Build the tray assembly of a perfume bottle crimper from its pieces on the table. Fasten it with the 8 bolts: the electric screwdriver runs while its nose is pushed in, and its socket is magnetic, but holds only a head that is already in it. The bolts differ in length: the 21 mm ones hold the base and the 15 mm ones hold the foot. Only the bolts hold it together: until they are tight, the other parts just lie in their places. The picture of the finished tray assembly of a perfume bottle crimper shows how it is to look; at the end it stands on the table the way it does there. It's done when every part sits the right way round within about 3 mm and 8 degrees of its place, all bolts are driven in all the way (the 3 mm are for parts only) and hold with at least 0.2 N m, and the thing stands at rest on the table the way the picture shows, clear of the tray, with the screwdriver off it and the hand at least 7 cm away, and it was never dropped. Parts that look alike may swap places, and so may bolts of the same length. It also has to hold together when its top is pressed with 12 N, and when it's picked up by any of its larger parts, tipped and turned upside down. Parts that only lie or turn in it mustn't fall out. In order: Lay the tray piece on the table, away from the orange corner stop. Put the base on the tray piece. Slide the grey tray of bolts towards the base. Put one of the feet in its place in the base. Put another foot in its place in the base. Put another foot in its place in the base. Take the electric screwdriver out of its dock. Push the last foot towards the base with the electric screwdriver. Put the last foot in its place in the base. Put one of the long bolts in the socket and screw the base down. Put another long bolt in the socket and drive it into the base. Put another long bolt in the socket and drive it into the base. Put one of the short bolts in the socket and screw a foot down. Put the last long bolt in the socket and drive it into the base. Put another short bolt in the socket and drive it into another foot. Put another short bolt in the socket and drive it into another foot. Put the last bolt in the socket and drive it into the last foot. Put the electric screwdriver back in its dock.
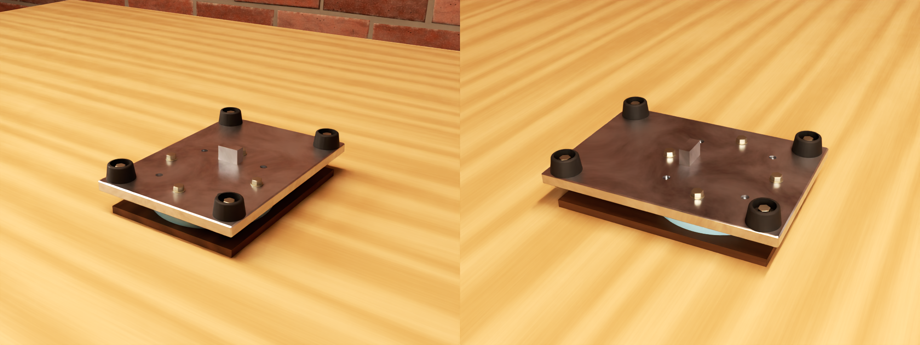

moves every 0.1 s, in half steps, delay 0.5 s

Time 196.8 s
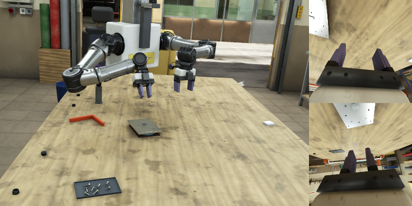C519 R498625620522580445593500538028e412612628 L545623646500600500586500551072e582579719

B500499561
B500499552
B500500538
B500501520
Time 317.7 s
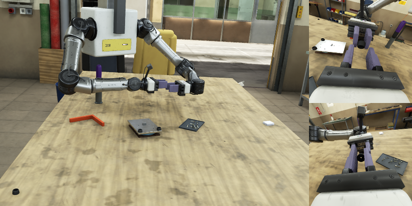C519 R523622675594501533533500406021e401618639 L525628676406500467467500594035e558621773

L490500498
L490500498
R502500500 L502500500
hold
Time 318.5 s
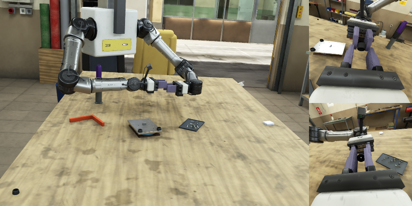C519 R522622675594501533533500406021e401618638 L523628675406499467467500594035e557621772

L500500502500500500465
hold
hold
hold
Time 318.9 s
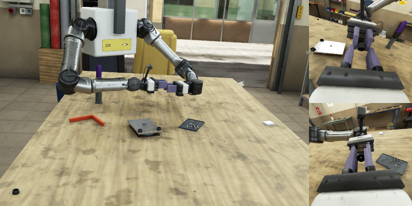C519 R523622675594501533533500406021e401618639 L523628675406500467467500594035e557621772

hold
hold
hold
hold
hold
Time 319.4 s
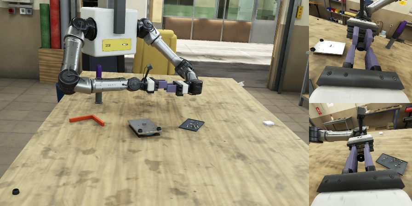C519 R523622675594501533533500406021e401618639 L523628676406500466466500594021e557621772

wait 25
R500500498500500500515
R500500498500500500514
hold
hold
hold
hold
hold
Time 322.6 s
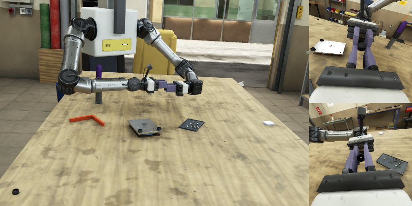C519 R523622675594501534534500406021e401618638 L523628676406500466466499594019e557621772

R492500498
R481500495 L502500500
R464500487 L506500501
R449500481 L512500503
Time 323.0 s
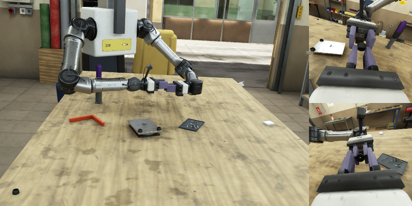C519 R523622675594501533533500406035e401618638 L523628676406500467467500594019e557621773

R441500479 L516500504
R443502480 L516500504500502498500
R458502486 L505504497500506490500
R474500489 L491510487501510480500
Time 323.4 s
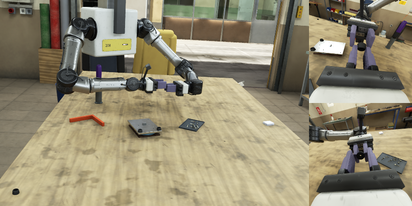C519 R519622673594501533533500406035e397617638 L523628676406500467467500594019e558621773

R485498486 L477518476501518463500
R485496478 L469526468498526450500
R473494458 L468526461496528443500
R461490441 L468528461496528441500
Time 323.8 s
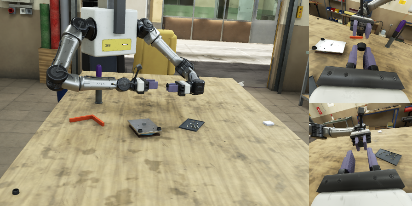C519 R507623670594501533533500406035e386612635 L526629676405503468468500595019e559620772

R450488426 L472528464494528441500
R444488418 L474526465490528440500
R441488413 L478524464488528441500
R442488411 L478524464487528443500
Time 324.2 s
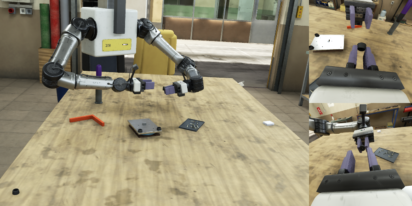C519 R503622665594501533533500406035e382607633 L520634670407533483486509599019e560613760

R441490413 L480524464485526443500e486456441
R441490415 L480522464483526444500
R443490416 L481520462483526444500
R444490418 L481518462481526444500
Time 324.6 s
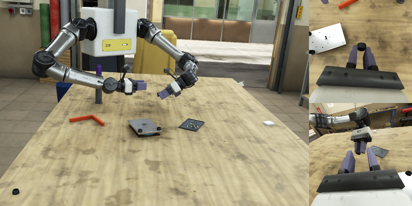C519 R492619648594501533533500406035e372592628 L515640663428569498512516598019e559604745

R447490423 L481516460479528443500
R455490433 L482516463479528445500
R468494453 L482516463478528447500
R482496471 L484516463478528449500e464474456
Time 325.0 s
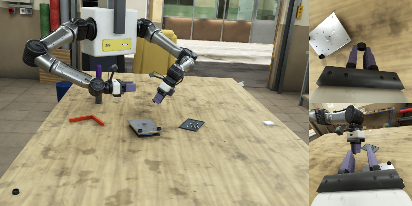C519 R479617630594501533533500406035e364581628 L511645655461592499538517591019e554596733

R493498488 L484522465481524454500
L486532472485520461500
L492534484491512477500
L497528495496504493500
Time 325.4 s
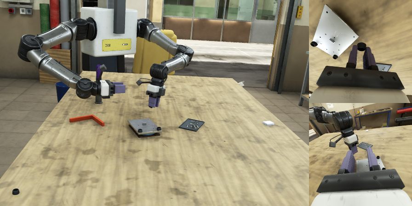C519 R469615615594501533533500406035e360577629 L507649647499599488561510578019e548590723

L502516500
hold
hold
hold
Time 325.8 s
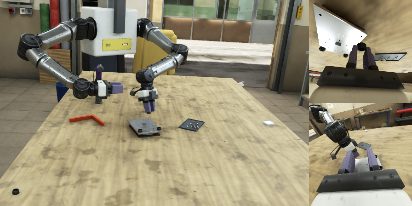C519 R468614614594501533533500406035e359577629 L504655641523594476573499568019e540589716

hold
hold
hold
hold
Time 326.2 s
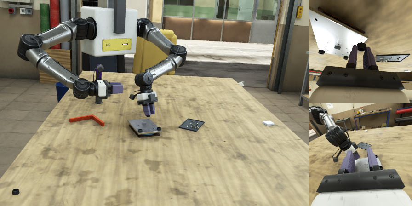C519 R468614614594501533533500406035e359577629 L505657641523594475573500568019e540591717

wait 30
L500502500
L500506500
L502512499
L503518497
L503518497
L502514499
L502508500
L500504500
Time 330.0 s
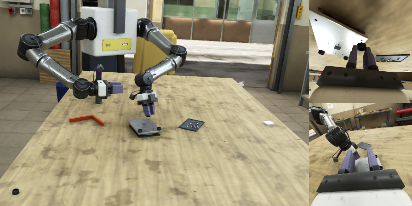C519 R468614614594501533533500406035e359577629 L505657641523594475573500568019e539591717

hold
hold
hold
hold
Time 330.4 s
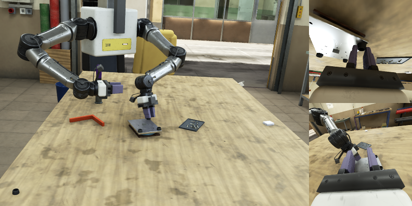C519 R468614614594501533533500406035e359577629 L505661640523594475573500568019e539593717

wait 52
L500502500500500500515
L500502500500500500512
hold
hold
hold
hold
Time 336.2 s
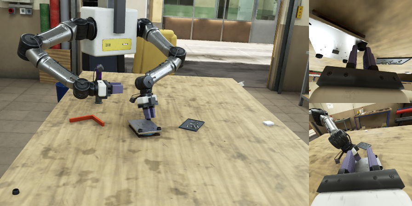C519 R468614614594501533533500406035e359577629 L505661640523594475573500568019e538593717

L500498500
L500490500
L500478500
L500464500
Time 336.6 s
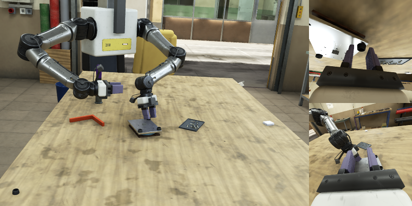C519 R468614614594501533533500406035e359577629 L505661640523594475573500568031e538593717

L502456500e513472497
L502462500
L500474500
L498480500
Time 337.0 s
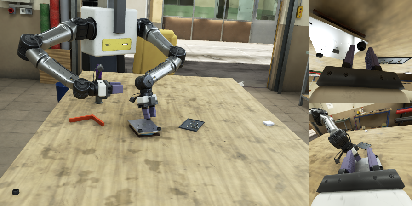C519 R468614614594501533533500406035e359577629 L505659640523594475573500568031e539592717

L499480498
L500480498
L500482500
L500488500
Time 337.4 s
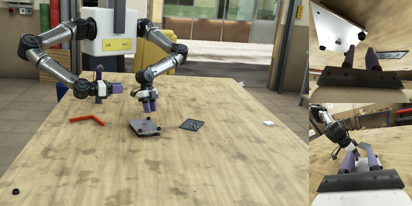C519 R468614614594501533533500406035e359577629 L505651640523594475573500568031e541588716

hold
L500500500
hold
hold
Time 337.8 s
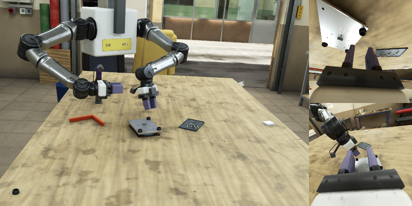C519 R468614614594501533533500406035e359577629 L505647640523594475573500568031e542586716

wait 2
B498498502
B493491508
B486482517
B479473526
B472465533
B466459539
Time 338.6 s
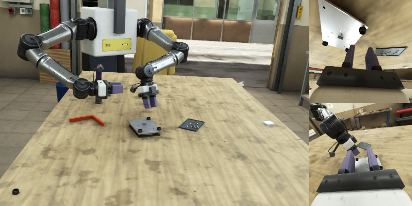C519 R468614614594501533533500406035e359577629 L505647640523594475573500568031e542585716

B461456543
B456454547
B452453549
B450453550
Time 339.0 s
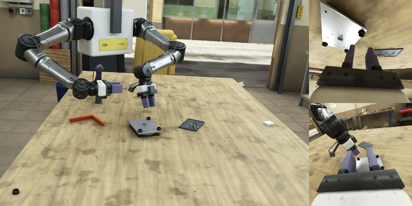C519 R466614616592501539539500408035e355577623 L501647644525594476569500572031e531585723

B450457548
B452462545
B456467541
B461473536
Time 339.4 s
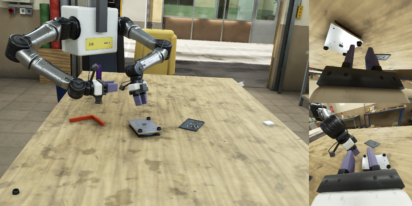C519 R459614621586501550550500414035e348577614 L490647654528594480560500580031e508585738

B468479529
B476485521
B486492512
hold
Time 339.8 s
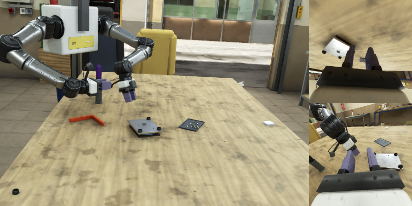C519 R449615630579501562562500421035e341577608 L475647666530594484548500588031e484585752

hold
hold
hold
hold
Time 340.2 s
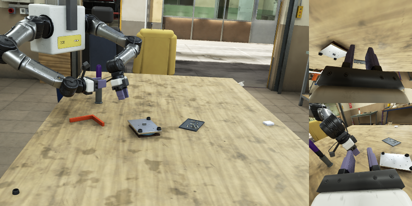C519 R443614636574501568568500426035e338577606 L467647674531594486541500591031e471585759

hold
hold
hold
hold
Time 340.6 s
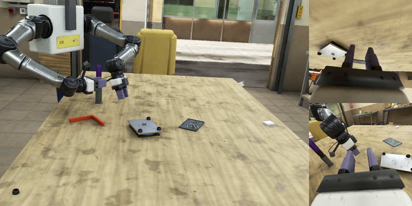C519 R444614636573501568568500427035e338577606 L468647674531594486540500591031e471585759

hold
hold
hold
hold
